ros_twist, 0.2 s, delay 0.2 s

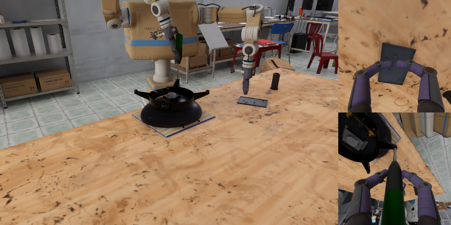R 329 -10 251, 15 33 -93, -91 42 0, 26, tips 0 -22 146, 0 21 146. L 433 328 46, 0 0 -100, -90 44 0, 5, tips 0 11 130, 0 -10 130. Base. Camera 1518 -424 542, -86 26 -43, 30 96 0

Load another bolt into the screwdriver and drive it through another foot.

right_twist: {linear: {x: -0.001, y: -0.001, z: -0.007}, angular: {x: 0.00, y: 0.00, z: 0.00}}
right_gripper: {position: 0.012}
right_thumb: {thumb_x: 0.000, thumb_y: 0.000, thumb_z: 0.000}
right_index: {index_x: 0.000, index_y: 0.000, index_z: 0.000}
left_twist: {linear: {x: 0.000, y: 0.000, z: 0.000}, angular: {x: 0.00, y: 0.00, z: 0.00}}
left_gripper: {position: 0.005}
left_thumb: {thumb_x: 0.000, thumb_y: 0.000, thumb_z: 0.000}
left_index: {index_x: 0.000, index_y: 0.000, index_z: 0.000}
cmd_vel: {linear: {x: 0.000, y: 0.000}, angular: {z: 0.00}}
